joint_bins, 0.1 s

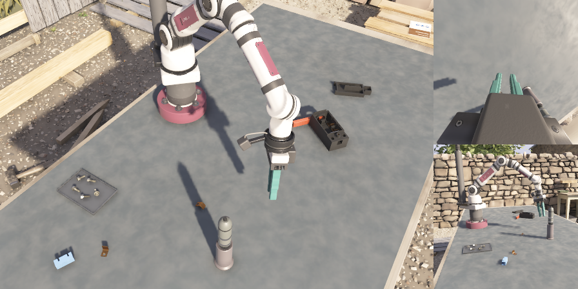R joints 67 43 83 -24 52 -64, 175 -482 108, -5 -21 -98, -15 -96 22, 18. Camera -66 -1007 880, 13 67 -73, 98 -18 0

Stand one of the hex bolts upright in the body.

138 128 127 131 129 119 58
